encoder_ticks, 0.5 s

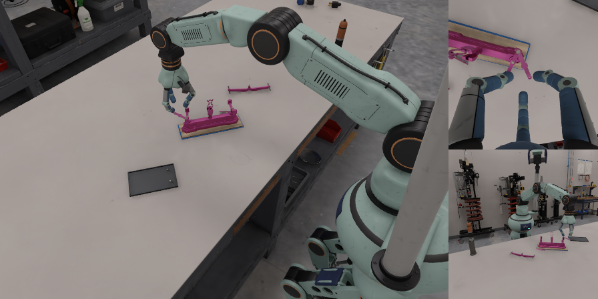R joints -3 56 46 0 68 -35, 660 37 116, 0 0 -100, 78 62 0, 40, tips 0 -27 146, 24 14 146, -24 14 146. Torso joints 253. Base. Camera -14 649 836, 42 -54 -73, -79 -61 -1
2013,2688,2576,2043,2822,1648,40,0,-27,146,24,14,146,-24,14,146,253,0,0,2048

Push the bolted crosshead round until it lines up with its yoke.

2013,2696,2582,2043,2809,1647,40,0,-28,146,24,13,146,-24,14,146,253,0,0,2048
